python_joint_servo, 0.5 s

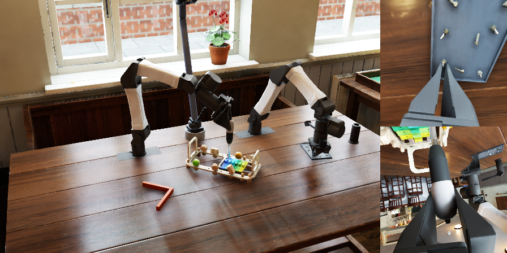R joints 54 -6 110 21 90 0, 302 40 190, 47 67 -58, -82 58 0, 34. L joints -18 26 97 57 90 -37, 374 433 15, 0 0 -100, 32 95 1, 7. Camera 1708 -642 952, -84 30 -44, 34 94 -1
right.servo_j([0.950, -0.112, 1.928, 0.369, 1.568, -0.001])
right.gripper.move(0.034)
left.servo_j([-0.321, 0.452, 1.695, 0.990, 1.574, -0.646])
left.gripper.move(0.007)

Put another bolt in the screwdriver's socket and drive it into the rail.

right.servo_j([0.980, -0.185, 2.039, 0.272, 1.607, -0.014])
right.gripper.move(0.024)
left.servo_j([-0.321, 0.452, 1.695, 0.995, 1.568, -0.646])
left.gripper.move(0.000)
